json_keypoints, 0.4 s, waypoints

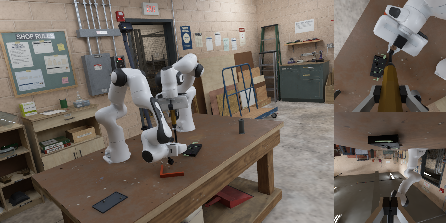R 476 -195 124, -22 97 -13, -98 -22 1, 2. L 474 -185 312, 0 0 -100, -74 -67 0, 28. Camera 1510 -1163 643, -73 66 -21, 69 72 -13
{"right": {"points": [501.6, -311.1, 139.6, 486.5, -192.5, 124.1, 464.6, -197.4, 124.3]}, "left": {"points": [474.2, -184.7, 432.4, 456.1, -200.9, 312.5, 491.6, -168.7, 312.4]}}

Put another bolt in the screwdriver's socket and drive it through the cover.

{"right": {"points": [501.9, -311.0, 144.7, 487.4, -192.3, 129.5, 464.1, -197.5, 129.6]}, "left": {"points": [474.2, -184.8, 431.2, 466.6, -191.4, 311.2, 481.5, -177.9, 311.2]}}
